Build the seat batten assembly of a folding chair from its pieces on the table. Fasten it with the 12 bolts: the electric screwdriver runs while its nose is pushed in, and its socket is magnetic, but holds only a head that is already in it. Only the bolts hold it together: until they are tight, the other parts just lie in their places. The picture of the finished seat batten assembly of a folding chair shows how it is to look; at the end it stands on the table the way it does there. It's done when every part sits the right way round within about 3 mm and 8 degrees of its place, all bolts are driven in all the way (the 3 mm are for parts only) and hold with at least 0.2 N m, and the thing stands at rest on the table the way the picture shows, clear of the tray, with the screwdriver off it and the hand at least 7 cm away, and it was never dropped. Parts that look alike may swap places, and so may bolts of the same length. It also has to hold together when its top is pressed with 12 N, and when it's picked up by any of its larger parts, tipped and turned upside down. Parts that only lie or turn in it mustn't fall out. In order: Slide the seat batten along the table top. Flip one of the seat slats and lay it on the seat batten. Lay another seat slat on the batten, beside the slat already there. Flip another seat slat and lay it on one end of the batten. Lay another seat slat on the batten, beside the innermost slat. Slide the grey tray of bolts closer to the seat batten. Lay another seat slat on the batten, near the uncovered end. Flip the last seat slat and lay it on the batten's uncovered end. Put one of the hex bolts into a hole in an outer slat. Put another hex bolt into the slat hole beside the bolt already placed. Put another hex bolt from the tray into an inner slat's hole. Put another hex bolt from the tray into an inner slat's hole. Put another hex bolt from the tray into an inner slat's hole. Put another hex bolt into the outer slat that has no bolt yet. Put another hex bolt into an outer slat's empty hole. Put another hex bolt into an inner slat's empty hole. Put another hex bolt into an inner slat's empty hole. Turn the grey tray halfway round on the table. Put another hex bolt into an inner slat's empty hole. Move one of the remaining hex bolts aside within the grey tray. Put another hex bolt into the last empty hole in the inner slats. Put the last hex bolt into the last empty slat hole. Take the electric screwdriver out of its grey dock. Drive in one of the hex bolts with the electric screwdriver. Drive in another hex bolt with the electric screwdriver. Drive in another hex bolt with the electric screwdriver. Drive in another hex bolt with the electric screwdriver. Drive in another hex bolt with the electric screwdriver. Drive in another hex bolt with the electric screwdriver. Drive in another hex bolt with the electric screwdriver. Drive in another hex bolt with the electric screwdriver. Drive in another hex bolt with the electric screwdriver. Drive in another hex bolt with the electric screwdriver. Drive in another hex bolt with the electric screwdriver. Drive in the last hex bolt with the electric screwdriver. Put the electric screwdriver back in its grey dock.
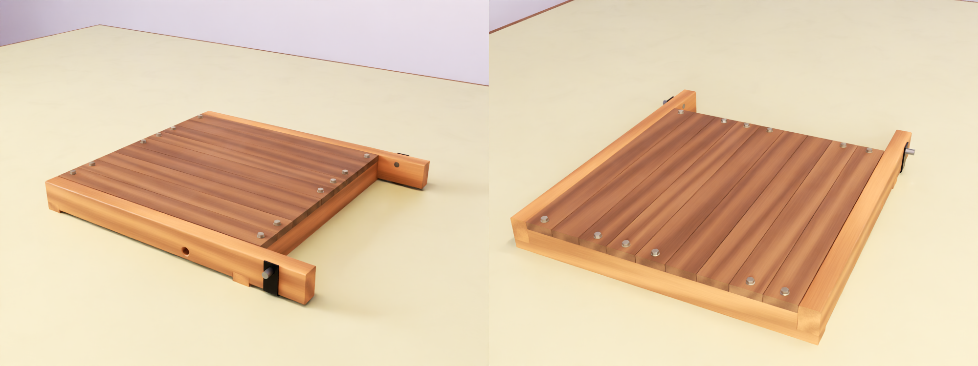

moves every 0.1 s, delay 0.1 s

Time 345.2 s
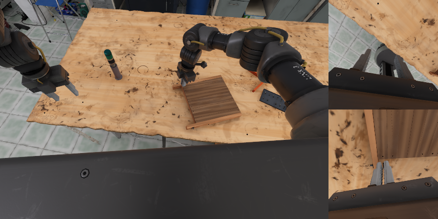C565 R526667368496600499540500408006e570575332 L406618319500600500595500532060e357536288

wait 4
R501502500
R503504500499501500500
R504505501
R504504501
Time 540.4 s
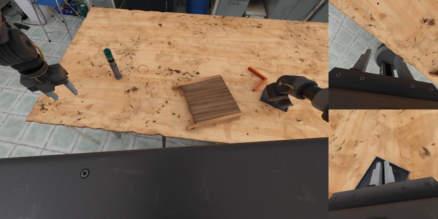C565 R675678345578562509512500401006e633591289 L406617319500600500595500532060e357535288

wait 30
R500498500
R500495500
R496491501501500502500
R490487502501499504500
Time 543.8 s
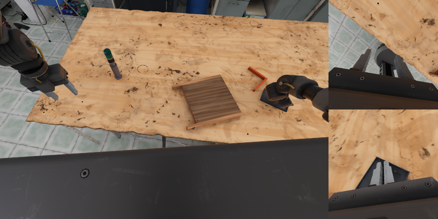C565 R675677345578562509512500401006e634590289 L406617319500600500595500532060e356535288

R480483504502499508500
R468481505503498512500
R458480506503498516500
R451482507503498519500
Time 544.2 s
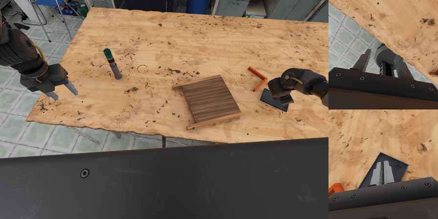C565 R665670347568572514514506401006e638585285 L406617319500600500595500532060e356535288

R447486508503498520500
R444489508504497521500
R445490508503498520500
R446490507500499520500e498494508
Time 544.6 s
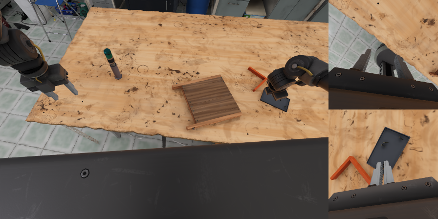C565 R646664350549585520515514402006e640583285 L406617319500600500595500532060e357535288

R444493507497499519500e493491517
R443497506495500517500e489489525
R442500506493502516500e484489530
R444502506491502515500e480489532
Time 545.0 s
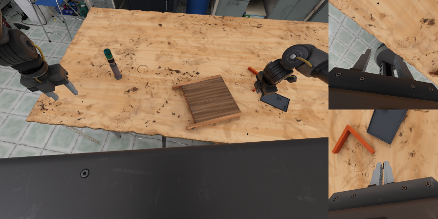C565 R620661353522596517511515402006e636578294 L406617319500600500595500532060e356535288

R446504506491502514500e478488532
R450507505492502513500e478490529
R458508505493502511500e480492524
R467509504494501509500
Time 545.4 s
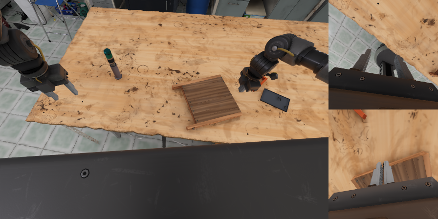C565 R601663355506600506507506400006e629575303 L406617319500600500595500532060e357535288

R479508502496500506500
R489507500
R496505500500500501500
hold
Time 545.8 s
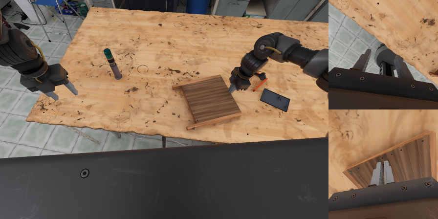C565 R591667356497600500506500400006e623576308 L406617319500600500595500532060e357535288

hold
hold
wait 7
R501500500
R503501500
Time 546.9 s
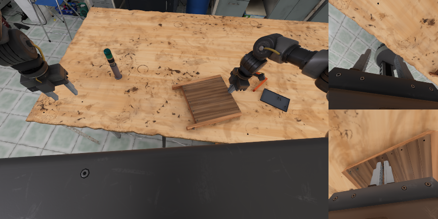C565 R591667356496600500506501400006e623576308 L406617319500600500595500532060e357535288

R504503501
R505503501
R505503500
R505503500
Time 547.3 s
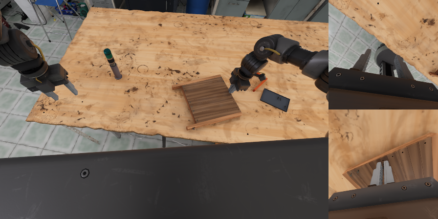C565 R593668356496600500506501400006e623577308 L406617319500600500595500532060e356535288

R504503500
R503503501499501500500
R502504501
R501505500
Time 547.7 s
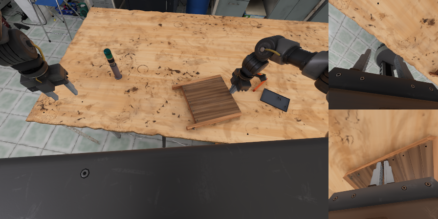C565 R594670357496600500505500400006e623577308 L406617319500600500595500532060e356535288

R500505499
R500500500
hold
R500500500
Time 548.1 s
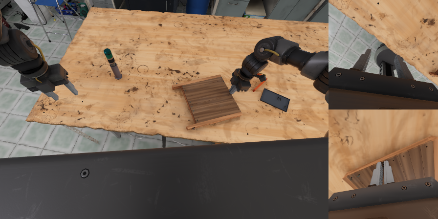C565 R594670357496600500505500400006e623577308 L406617319500600500595500532060e357535288

hold
hold
hold
hold
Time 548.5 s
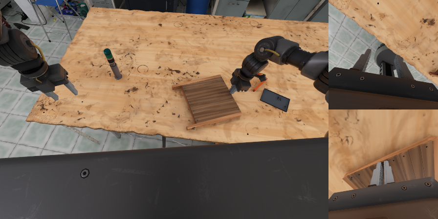C565 R594670357496600500505500400006e623577308 L406617319500600500595500532060e357535288

hold
R499501499
R498501499501499500500
R498502499
R498502499
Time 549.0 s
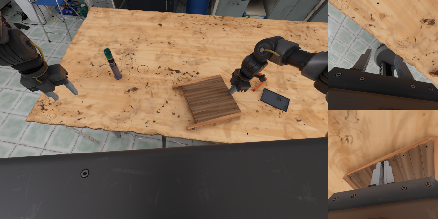C565 R594670357497600500506501400006e623577308 L406617319500600500595500532060e357535288

R497502499
R497503499
R497503499
R497503499499500503500
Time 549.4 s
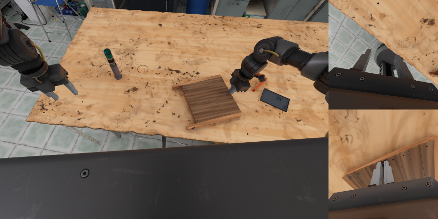C565 R593670357497600501505501400006e623578308 L406617319500600500595500532060e356535288

R497503499499500506500
R498503500499500510500
R500503500499500515500
R501502500499500519500
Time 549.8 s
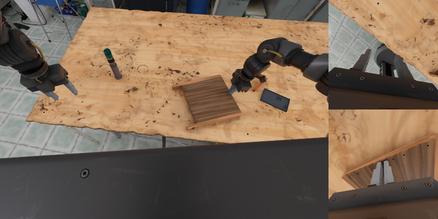C565 R593671357483599499505500400006e626578306 L406617319500600500595500532060e357535288

R501502500499500520500
R501501500499500516500
hold
R499499501500500503500
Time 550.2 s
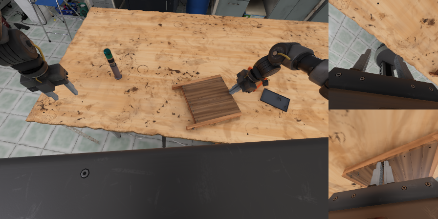C565 R593671356462593498505500400006e627580303 L406617319500600500595500532060e356535288

hold
R499499501500500500500
hold
R499500500
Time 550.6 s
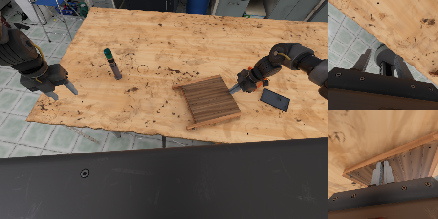C565 R593671357462593498506500400006e627580303 L406617319500600500595500532060e356535288

R499502500
hold
R499502500
hold
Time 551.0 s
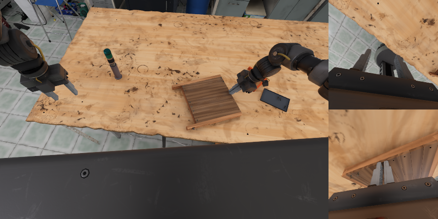C565 R593672357462593498505500400006e627580303 L406617319500600500595500532060e356535288

hold
R499500500500500500514
R499500500500500500507
hold
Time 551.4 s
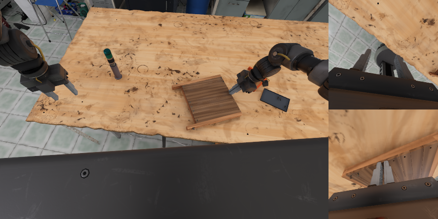C565 R593672357462593498506500400013e627580303 L406617319500600500595500532060e356535288

hold
hold
hold
hold
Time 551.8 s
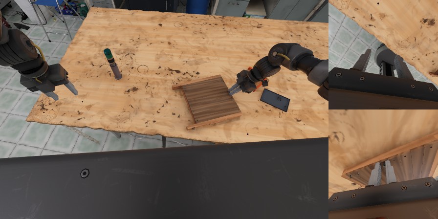C565 R593672357462593498505500400013e627580303 L406617319500600500595500532060e357535288

hold
hold
hold
hold
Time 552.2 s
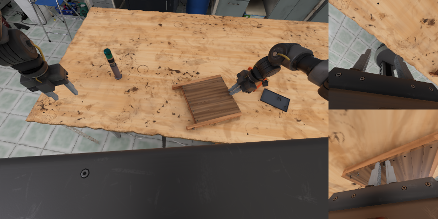C565 R593672357462593498505500400013e627580303 L406617319500600500595500532060e357535288

hold
hold
hold
hold
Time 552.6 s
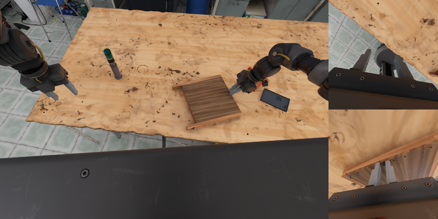C565 R593672357462593498505500400013e627580303 L406617319500600500595500532060e356535288

hold
hold
hold
hold
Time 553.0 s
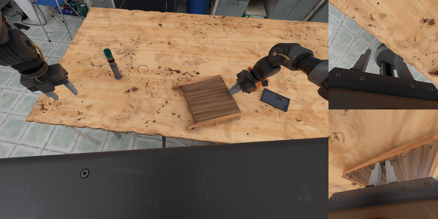C565 R593672357462593498505500400013e627580303 L406617319500600500595500532060e357535288

hold
hold
hold
hold
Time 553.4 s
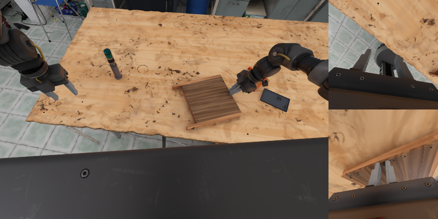C565 R593672357462593498505500400013e627580303 L406617319500600500595500532060e357535288

hold
hold
hold
hold
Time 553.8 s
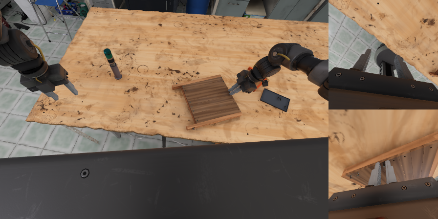C565 R593672357462593498505500400013e627580303 L406617319500600500595500532060e356535288

hold
hold
hold
hold
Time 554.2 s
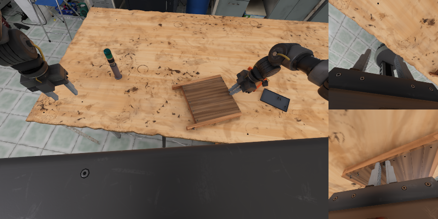C565 R593672357462593498505500400013e627580303 L406617319500600500595500532060e356535288

hold
hold
hold
hold
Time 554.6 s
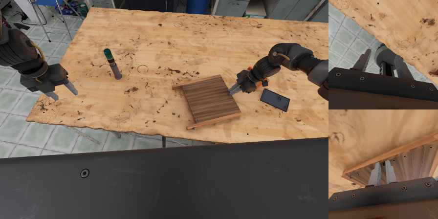C565 R593672357462593498505500400013e627580303 L406617319500600500595500532060e356535288

hold
hold
hold
hold
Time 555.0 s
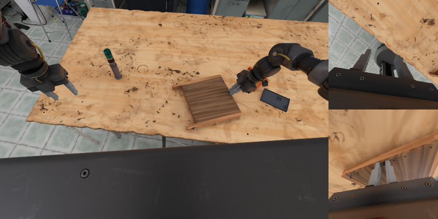C565 R593672357462593498505500400013e627580303 L406617319500600500595500532060e356535288

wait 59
R500498500
R501494500
R505490499500501500500
R512486498500503499500
R521484497499505497500
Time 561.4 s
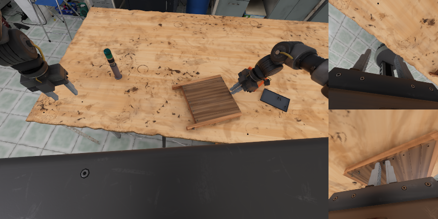C565 R596668356463593499504500400013e629578302 L406617319500600500595500532060e357535288

R531483495499508495500
R541484494498510493500
R550485496498513492500
R553486497498514492500
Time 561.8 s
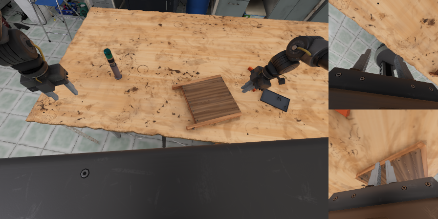C565 R612661355472596501489498401013e635573297 L406617319500600500595500532060e356535288

R553487496498514491500
R551485496497513491500
R551482496497513491500e506482498
R553482496498514491521
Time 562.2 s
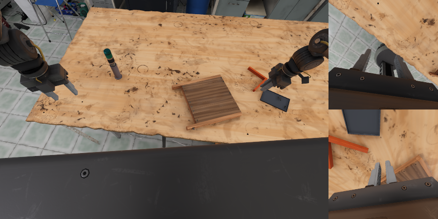C565 R633655353484599502470497405013e639567294 L406617319500600500595500532060e356535288

R555484495498514491500e504481500
R551487494498513492540
R544488495498511492540
R532491495498508494540
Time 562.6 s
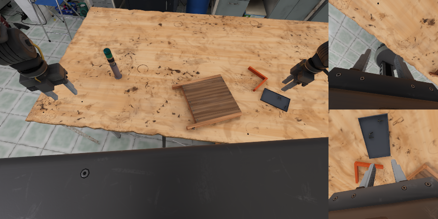C565 R654648350496600502452499412054e640560295 L406616319500600500595500532060e356535288

R522493497499506496540e498493504
R513496498500504497540
R505498500500501498527
hold
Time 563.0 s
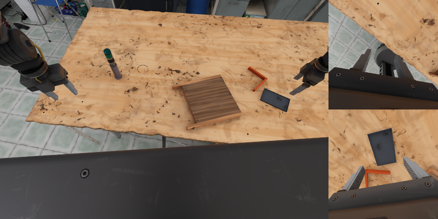C565 R661647349500600501447501415105e640559296 L406617319500600500595500532060e357535288

R500500500
hold
hold
R500503500 L500503500
R500510500e499509501 L500509500
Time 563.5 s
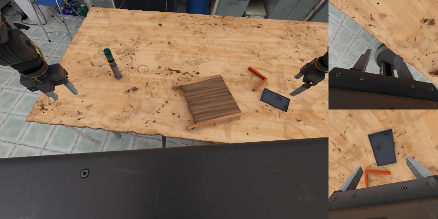C565 R661647349500600501447501415110e639559296 L406617319500600500595500532060e356535288

R499518500e500518500 L500518500e500518500
R499524500e501525500 L500525500e500526499
R500526500e501527500 L500526500e500528499
R501524500e500525500 L500524500
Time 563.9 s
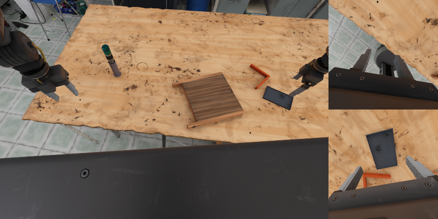C565 R661648349500600501447500415110e639560296 L406618319500600500595500532060e356536288

R500520500e500520500 L500519499
R500510500 L500511500
R500503500
hold
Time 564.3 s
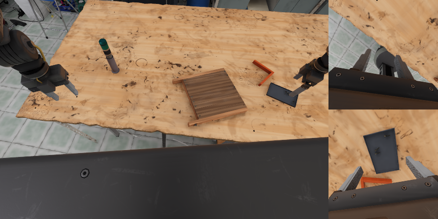C565 R661648349500600501447501415110e639559296 L406618319500600500595500532060e356536288

hold
L500500499
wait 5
R500501500
R499505500
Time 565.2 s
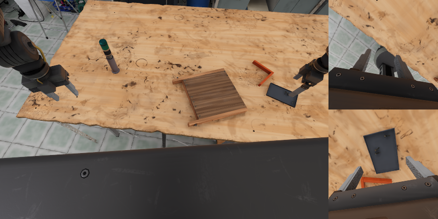C565 R661648350500600501447501415110e639560296 L406618319500600500595500532060e356536288

R499508499
R499511499
R499512499500501501500
R499510500
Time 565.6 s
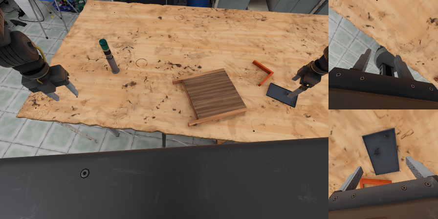C565 R661652349500600501447500415110e638562297 L406618319500600500595500532060e356536288

R500507500
hold
hold
hold
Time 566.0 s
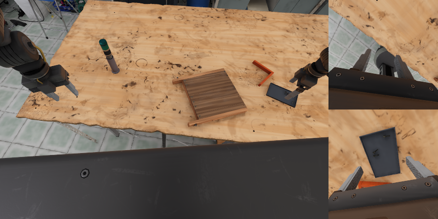C565 R661654349499600501447500416110e638563297 L406618319500600500595500532060e356536288

hold
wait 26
R500501500
R500506499
R501513498
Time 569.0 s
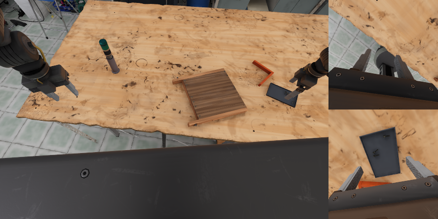C565 R661655349499600501447500416110e637564297 L406618319500600500595500532060e356536288

R500520499499500499500
R500523500
R499520501
R499516501
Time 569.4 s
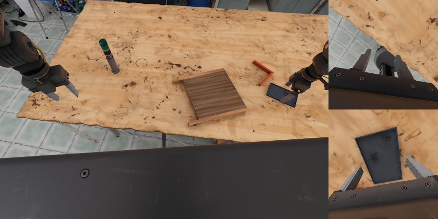C565 R661664349500600500447500415110e634569300 L406618319500600500595500532060e356536288

R500510501
R501505501
R501502500
R500501500
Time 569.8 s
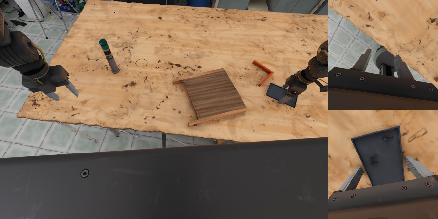C565 R661667349500600500446500416110e631571302 L406618319500600500595500532060e356536288

hold
R500500500500500500470
hold
hold
hold
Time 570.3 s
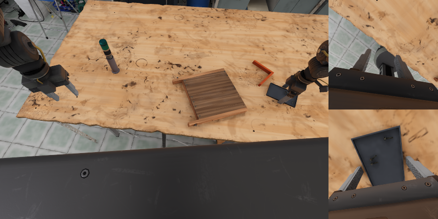C565 R661667349500600500446500416096e631572302 L406618319500600500595500532060e356536288

hold
hold
hold
hold
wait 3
